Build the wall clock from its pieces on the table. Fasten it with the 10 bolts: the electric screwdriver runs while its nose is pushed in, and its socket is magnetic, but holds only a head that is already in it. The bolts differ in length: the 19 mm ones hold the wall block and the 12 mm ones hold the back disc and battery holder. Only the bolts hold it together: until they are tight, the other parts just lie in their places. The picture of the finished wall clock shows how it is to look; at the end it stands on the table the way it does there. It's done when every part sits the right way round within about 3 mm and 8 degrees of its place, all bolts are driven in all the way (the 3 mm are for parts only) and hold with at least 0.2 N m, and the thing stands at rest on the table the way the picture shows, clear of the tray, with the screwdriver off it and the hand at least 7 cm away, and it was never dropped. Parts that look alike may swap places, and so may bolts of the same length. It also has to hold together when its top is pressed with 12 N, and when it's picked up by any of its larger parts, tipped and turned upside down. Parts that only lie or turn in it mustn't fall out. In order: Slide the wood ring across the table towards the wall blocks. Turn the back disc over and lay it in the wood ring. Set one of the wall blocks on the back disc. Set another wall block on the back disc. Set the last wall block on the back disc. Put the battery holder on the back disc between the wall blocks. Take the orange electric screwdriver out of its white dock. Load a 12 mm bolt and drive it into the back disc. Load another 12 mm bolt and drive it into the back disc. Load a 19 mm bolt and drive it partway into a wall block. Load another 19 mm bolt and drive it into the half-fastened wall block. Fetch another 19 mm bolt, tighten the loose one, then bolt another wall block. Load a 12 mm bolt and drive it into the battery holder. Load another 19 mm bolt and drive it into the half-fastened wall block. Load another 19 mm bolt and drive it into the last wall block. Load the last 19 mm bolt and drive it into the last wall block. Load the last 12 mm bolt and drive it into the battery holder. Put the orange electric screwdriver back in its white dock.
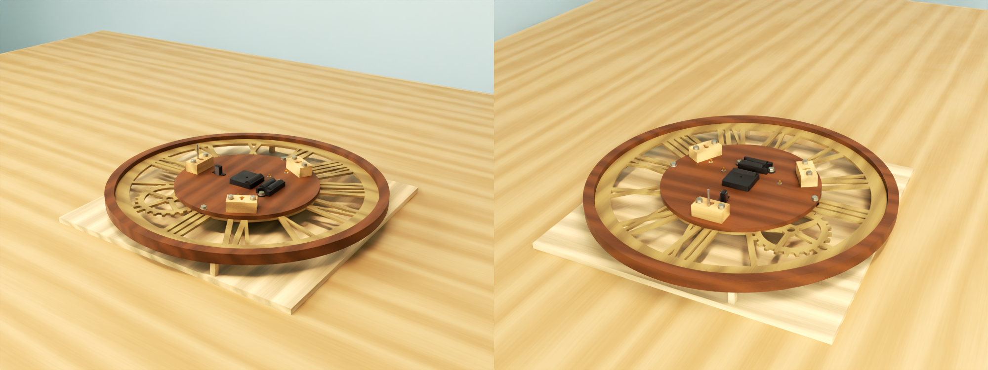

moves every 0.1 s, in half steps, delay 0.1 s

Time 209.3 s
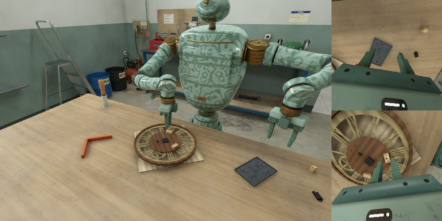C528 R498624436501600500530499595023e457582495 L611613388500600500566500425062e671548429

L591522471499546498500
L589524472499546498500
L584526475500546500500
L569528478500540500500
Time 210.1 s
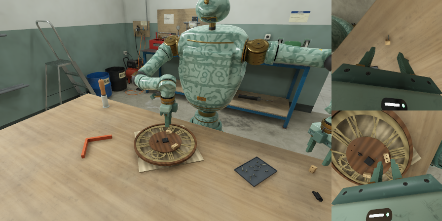C528 R498624436501600500530499595023e457582495 L644625378500600501511501401062e677544436

L502512499
L501504502500502500500
hold
hold
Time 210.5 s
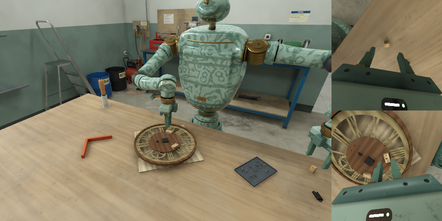C528 R498624436501600500530499595023e457582495 L644627378500600501509501400062e677545436

hold
hold
hold
hold
L500500500
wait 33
L501500502500496500468
L504504502500490500500
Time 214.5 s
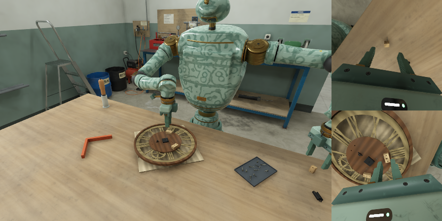C528 R498624436501600500530499595023e457582495 L644628378500600501510500401043e677545436

L507510503500482500500
L508518502500474500500
L509524503500470500500
L507526503498472501500
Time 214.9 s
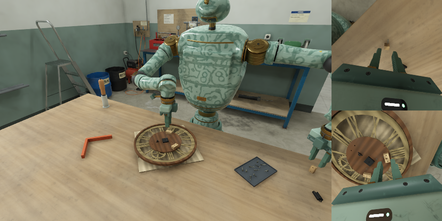C528 R498624436501600500530499595023e457582495 L646631378500600501528501404030e676546435

L504526502498480501500
L504524502500490500500
L501516502
L500510500
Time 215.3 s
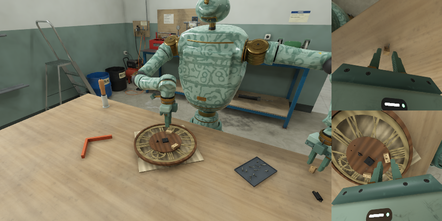C528 R498624436501600500530499595023e457582495 L646636378500600500537500407030e676547435

hold
hold
L499500503500500500470
hold
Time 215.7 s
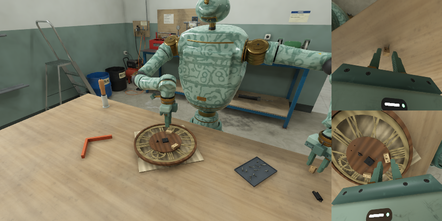C528 R498624436501600500530499595023e457582495 L646637378500600500537500407029e675547434

hold
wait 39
L500496500
L500492500500498500500
L496484501499496503500
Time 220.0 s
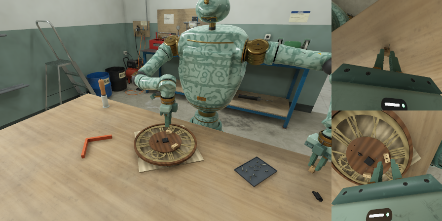C528 R498624436501600500530499595023e457582495 L646637378500600500537500407015e675547434

L489474505502490506500
L474468512506482508500
L454468521509476511500
L432470528513470516500
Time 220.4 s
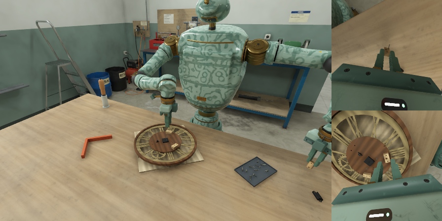C528 R498624436501600500530499595023e457582495 L640631381494600503548506413015e677545436

L418476536516464516500
L408480539517462518500
L402482541518464517500
L399482543520464516500
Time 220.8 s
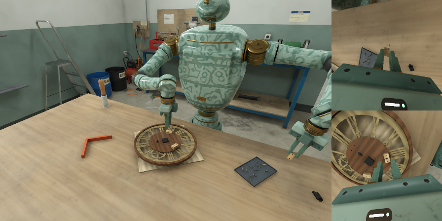C528 R498624436501600500530499595023e457582495 L621626389480597511568522430015e675546434

L398482542523464516500
L401482542523464516500
L407480541523464513500
L407478541525464512500e481508479
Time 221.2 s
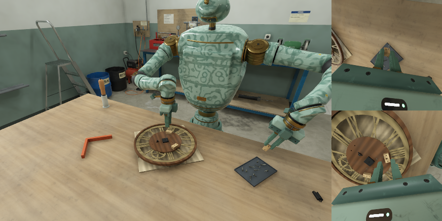C528 R498624436501600500530499595023e457582495 L602623396467593519580538453015e673549431

L404478540526466514500
L401478539528466513500
L401482542528468510500
L401480542528468510500
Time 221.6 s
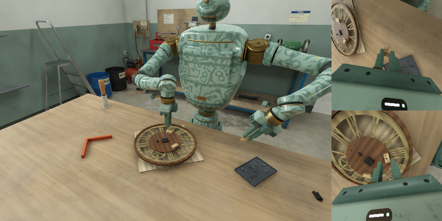C528 R498624436501600500530499595023e457581495 L579618406453584527585552487015e666553424

L402478541531468511500
R499494503498502501506 L404476540533470509500e460518469
R496486505497502499500 L404478540533472509500
R494472509494504494500 L404478540533472507500
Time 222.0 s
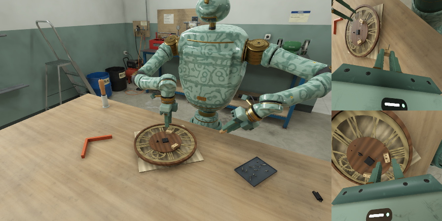C528 R498623437501600499531500595029e456581495 L558613415441573534580556520015e657558418

R492452513489508491500e474490522 L406478539535472506500
R489434517485512488500 L405478537536474507500
R487422521482514488500 L403478538536476507500
R487414523481514486500 L402476541538476506500
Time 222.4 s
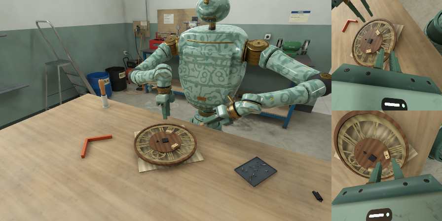C528 R496610440508599488539508592029e449577501 L537609423431560540572550549015e645564412

R488412525482514483500e461470538 L404474540538476503500
R490420521483514482500 L406476539538478503500
R493438514484514484500 L407478541539480505500
R497462509487510487500 L412480537537482504500
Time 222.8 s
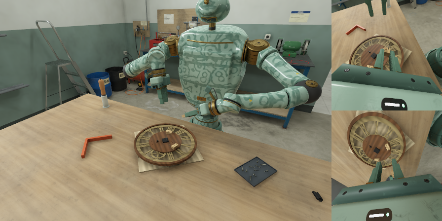C528 R493593444518595473550515585029e441571509 L516604432423546544561533572015e630569408

R503490501491508489500 L422482531533486502500e436518494
R507510496494506492500 L438486522526490502500
R507518493 L458490513518492502500
R506518494 L477494508511494502500
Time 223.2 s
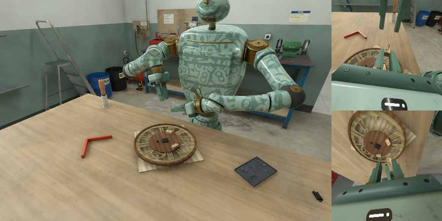C528 R494594443522592468554516582029e442575512 L502601437419536546555518582015e619573408

R505514497
hold
R501502502
L500498500
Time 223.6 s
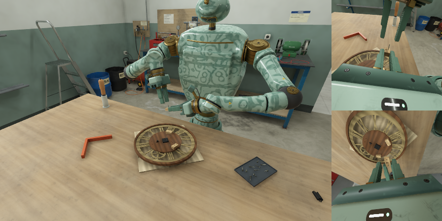C528 R495596443522592468554516582029e442576512 L501600438418534546554516583015e618573408

hold
hold
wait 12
R502504499
R502508496498500501500
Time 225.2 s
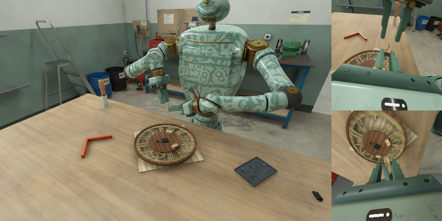C528 R495596443522592468554516582029e443576512 L501600438418534546554516583015e618573408

R504516495499498503500e511518498
R503522493499498503500
R504522492498498501500
R506520494
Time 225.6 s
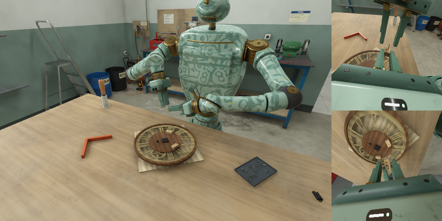C528 R495600442521592467553517583029e444579512 L501600437418534546554516583015e618573408

R504516495
R502510496
R502504499
hold
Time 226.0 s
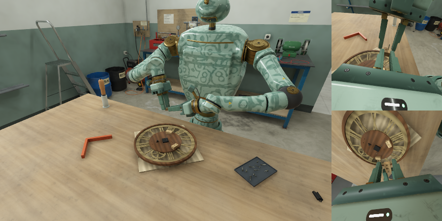C528 R496603440521592467553518583029e446582512 L501600438418534546554516583015e618573408

hold
R500500500500500500471
hold
hold
hold
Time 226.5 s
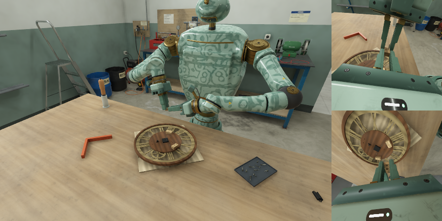C528 R496603440521592467553518583015e446582512 L501600438418534546553516583015e618573408

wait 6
L501498502500500500514
L501498502500500500509
hold
L500500500
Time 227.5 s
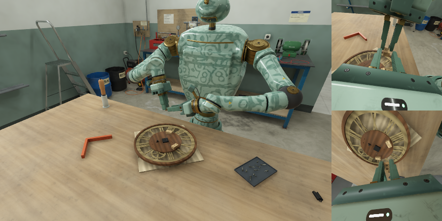C528 R496603440521592467553518583015e446582512 L501600438418534546554516583024e618573408

L502500499
L509498496
L518494491
L529486483
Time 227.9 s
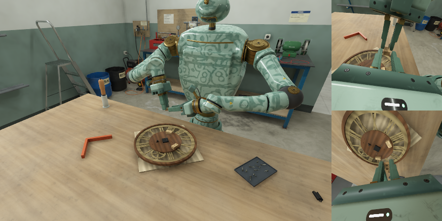C528 R496603440521592467553518583015e446582512 L503600436418535546553517583024e620573408

L539480479
L535482481
L524488489
L511496495
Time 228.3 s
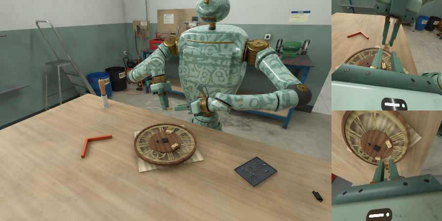C528 R496603440521592467553518583015e446582512 L510596432418535546553516583024e627571408

L503498498
hold
hold
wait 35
R500500500499496503500
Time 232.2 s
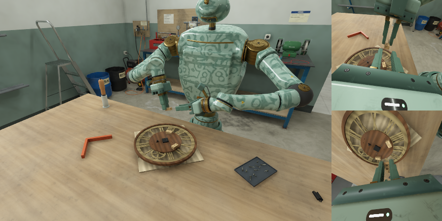C528 R496603440521592467553518583015e446582512 L510596432418534546554516583024e627571409

R498502497499488506500
R493508490499478510500
R492512484498466516500
R488516479498456518500e517510482
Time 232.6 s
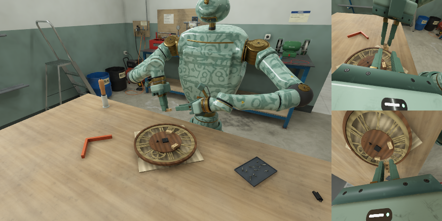C528 R495605439520593469541520589015e447582511 L510596432418534546554516583024e627571409

R486520476497448521500
R485522474497442521500
R486520476498442523500
R484518477497442521500
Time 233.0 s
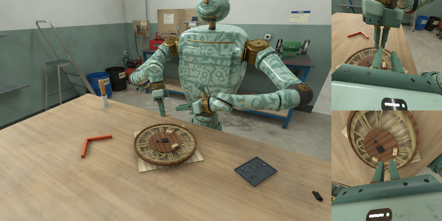C528 R492610433516596477493524597015e451584505 L510596432418534546554516583024e627571409

R483518475499442520500e522508476
R483518475501440519500
R486518476501440516500
R486518476501440516500
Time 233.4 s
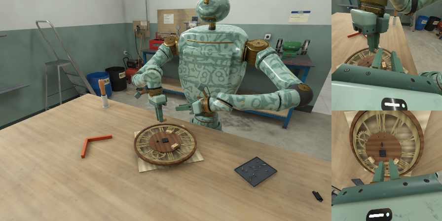C528 R488614427512598484449520583015e456585499 L510596432418534546554516583024e627571409

R483520475501440516500
R483520475503440515500
R485520474503440512500e530504473
R485520474503438512500
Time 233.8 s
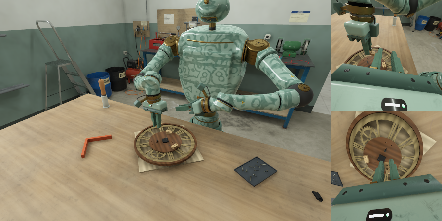C528 R485619421507599491415511552015e461585493 L510596432418534546554516583024e627571409

R485520474505438511500
R483520475504440509500
R486522476506440508500
R488522479504444507500
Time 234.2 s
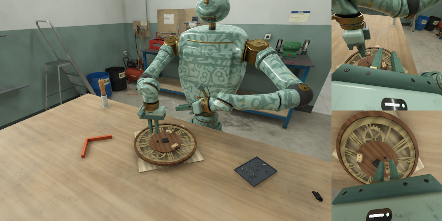C528 R482623417504600497401504515015e466584489 L510596432418534546554516583024e627571409

R488522482506450506500
R492524488505462504500
R497526495502474503500
R497520499499486503500
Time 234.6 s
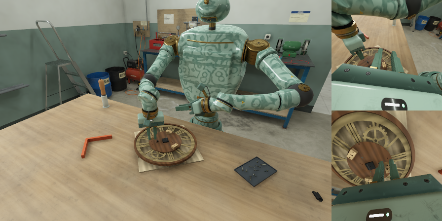C528 R480629413500600503402501479015e472583483 L510596432418534546554516583024e627571409

R500514500
hold
hold
hold
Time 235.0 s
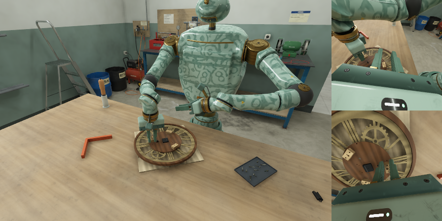C528 R480631413499600503403500477015e472583484 L510596432418534546554516583024e627571409

hold
hold
R500500500
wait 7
R501502502
R501506502
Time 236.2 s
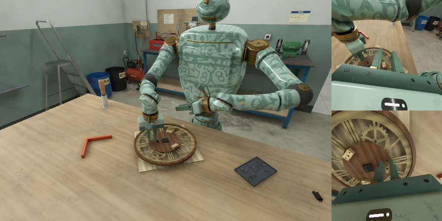C528 R480631413499600503403500477015e472583484 L510596432418534546554516583024e627571409

R501512502
R500514500499500498500
R500514500
R500510500
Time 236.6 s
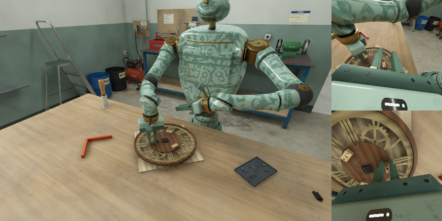C528 R480634413500600503403501477015e473584484 L510596432418534546554516583024e627571409

hold
R503502501
hold
R501502502
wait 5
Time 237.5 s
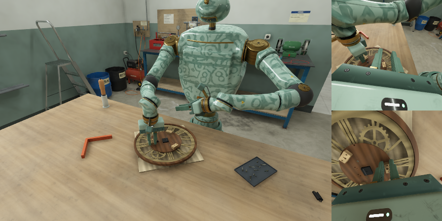C528 R480635413500600502403500477015e473584484 L510596432418534546554516583024e627571409

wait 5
R501502502500500500515
R501502502500500500507
hold
hold
hold
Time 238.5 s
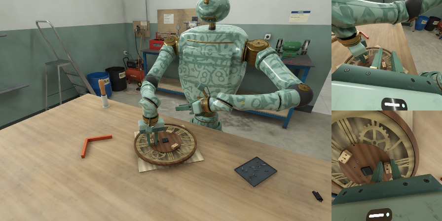C528 R480636413500600502403500477022e473585484 L510596432418534546554516583024e627571409

R500496500
R500492500
R500482500
R500472500
R500462500
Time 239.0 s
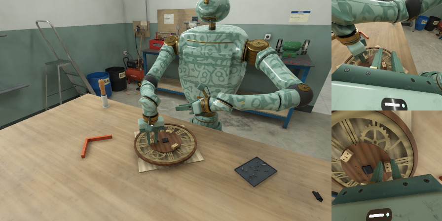C528 R480633413500600502403500477022e473584484 L510596432418534546554516583024e627571409

R500458500
R499464498
R499472498
R500484500
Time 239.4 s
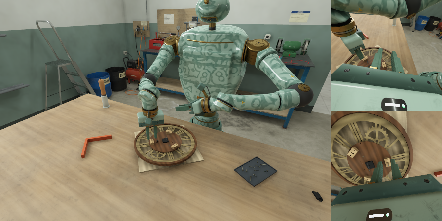C528 R480625413500600502403500477022e471581483 L510596432418534546554516583024e627571409

hold
hold
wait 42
L501498502500500500538
L507500496496502501500
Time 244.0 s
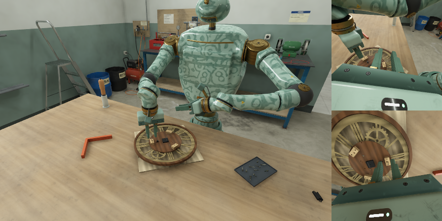C528 R480624413500600502403501477022e471580483 L510596432418534546554516583024e627571409

L517504489490504499500
L533510478479508502500
L550514467468512502500
L568516457458518502500
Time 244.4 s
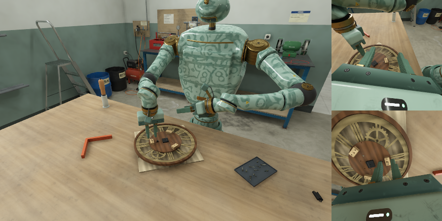C528 R480624413500600502403501477022e471580483 L516598428420539545557526578062e630570409

L578516448451522502500
L583518444448526501500
L582520443447530499500
L584520442448532498500
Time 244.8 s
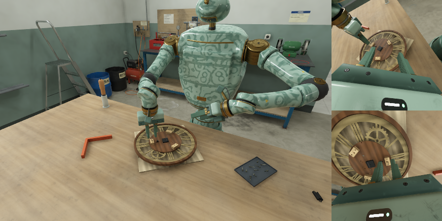C528 R480624413500600502403501477022e471580483 L535602415428556541569554548062e644565412

L587518442451534499500
L589516443451536499500
L588520441453538498500e534474511
L588520441455540497500
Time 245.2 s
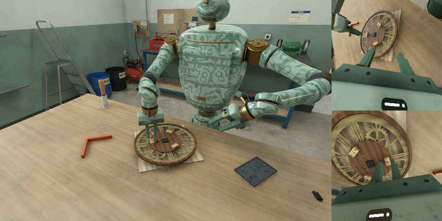C528 R480624413500600502403501477022e471581483 L553606403438571535577564507062e652560415

L588520441456540496500
L588520444458542494500
L588520444458544492500
L587520442460546491500
